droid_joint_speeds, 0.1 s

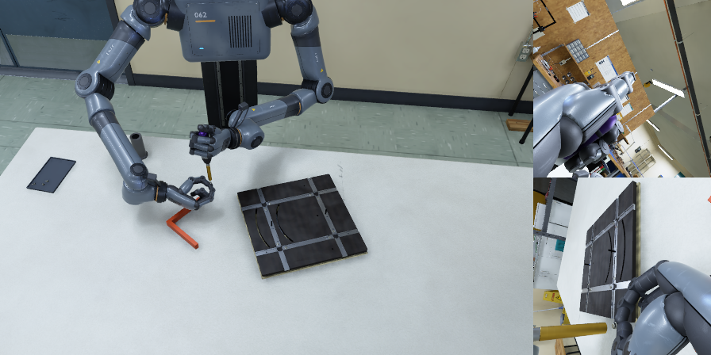R joints 32 47 -48 80 135 -62 24, 489 -62 91, -58 81 6, 65 51 -57, 0, tips 17 40 107, 24 50 109, 6 44 68, -13 41 60. L joints 9 21 -49 111 29 10 81, 479 -119 285, -5 -96 27, -97 -1 -22, 0, tips 69 -94 79, 25 -46 84, 6 -35 71, -13 -37 71. Torso joints 658. Base. Camera 1411 43 1087, -69 5 -73, 7 100 0

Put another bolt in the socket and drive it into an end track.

[0.00, 0.01, 0.00, 0.02, 0.00, 0.01, 0.00, 1.00, 0.000, 0.000, 0.000, 0.000, 0.000, 0.000, 0.000, 0.000, 0.000, 0.000, 0.000, 0.000, -0.01, 0.01, -0.03, -0.04, 0.02, 0.10, 0.01, 1.00, 0.000, 0.000, 0.000, 0.000, 0.000, 0.000, 0.000, 0.000, 0.000, 0.000, 0.000, 0.000, 0.000, 0.000, 0.000, 0.00]
